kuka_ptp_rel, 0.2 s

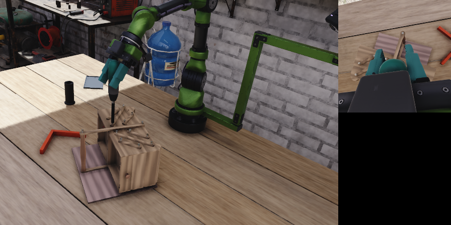R joints -15 -5 -18 107 -9 46 -17, 446 -18 318, 62 2 -78, 1 -100 -2, 37. Camera 1016 626 708, -71 -51 -49, -63 77 12

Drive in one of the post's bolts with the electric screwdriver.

GRIP(27.2)
